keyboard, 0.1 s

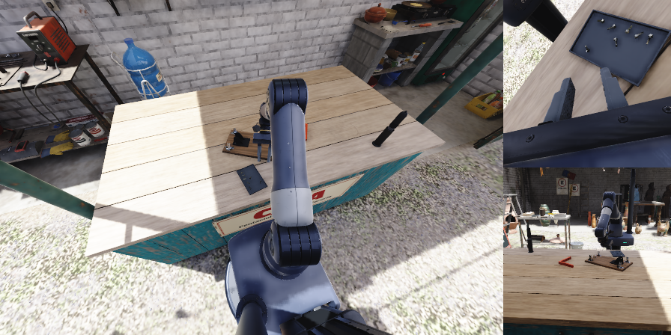R 59 637 485, -7 68 -73, -94 19 27, 36. Base. Camera 1469, 0 82 57, 100 0 0

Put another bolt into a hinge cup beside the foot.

> a3 f2 s7 k3 q1 j1
